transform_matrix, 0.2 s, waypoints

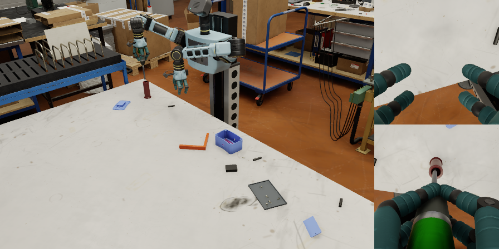R 447 -148 268, -2 0 -100, 17 -98 0, 0, tips 22 -2 125, 19 9 128, -19 5 127, -19 -13 130. L 433 235 166, 0 0 -100, -35 -94 0, 54, tips 19 35 117, 19 -35 118, -19 -35 117, -19 35 117. Base. Camera 1366 1607 929, -49 -71 -51, -80 60 -6
right matrix: 0.985 0.174 -0.018 0.447 0.174 -0.985 -0.005 -0.148 -0.019 0.002 -1.000 0.268; gripper: 0.000; thumb: 0.022 -0.002 0.125; index: 0.019 0.009 0.128; middle: -0.019 0.005 0.127; ring: -0.019 -0.013 0.130
left matrix: 0.938 -0.346 -0.001 0.433 -0.346 -0.938 0.004 0.235 -0.002 -0.003 -1.000 0.166; gripper: 0.054; thumb: 0.019 0.035 0.117; index: 0.019 -0.035 0.118; middle: -0.019 -0.035 0.117; ring: -0.019 0.035 0.117
base: 0.000 0.000 0.000

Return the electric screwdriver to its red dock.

right matrix: 0.984 0.176 -0.021 0.444 0.176 -0.984 -0.005 -0.150 -0.022 0.001 -1.000 0.261; thumb: 0.019 0.008 0.119; index: 0.019 -0.019 0.110; middle: -0.019 -0.018 0.110; ring: -0.019 0.020 0.109
left matrix: 0.938 -0.346 -0.001 0.433 -0.346 -0.938 0.004 0.236 -0.002 -0.003 -1.000 0.166; index: 0.019 -0.035 0.117
